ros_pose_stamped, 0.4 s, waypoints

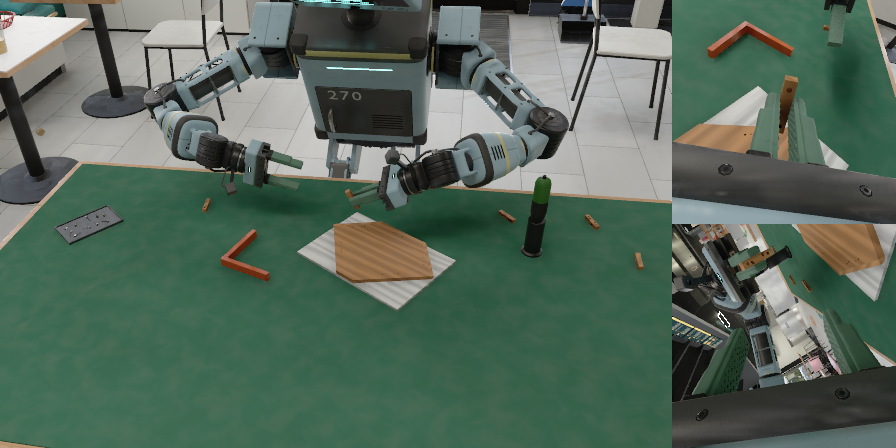R 472 -109 929, 1 97 -26, -25 -25 -94, 68. L 526 44 911, 0 -90 -43, -100 -3 6, 10. Base. Camera 1770 258 1752, -79 -17 -59, -18 98 -4
right_pose: {position: {x: 0.4722, y: -0.1092, z: 0.9287}, orientation: {x: -0.786, y: 0.101, z: 0.074, w: 0.605}}
right_gripper: {position: 0.0679}
left_pose: {position: {x: 0.5257, y: 0.0442, z: 0.9109}, orientation: {x: 0.618, y: -0.579, z: 0.365, w: 0.388}}
left_gripper: {position: 0.0095}
base: {forward: 0.0000, left: 0.0000, turn_left: 0.000}

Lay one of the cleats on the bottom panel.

right_pose: {position: {x: 0.4534, y: -0.1741, z: 0.9132}, orientation: {x: -0.846, y: 0.237, z: 0.127, w: 0.460}}
right_gripper: {position: 0.0670}
left_pose: {position: {x: 0.5607, y: 0.0781, z: 0.8815}, orientation: {x: 0.702, y: -0.623, z: 0.227, w: 0.259}}
left_gripper: {position: 0.0002}
base: {forward: 0.0000, left: 0.0002, turn_left: 0.000}
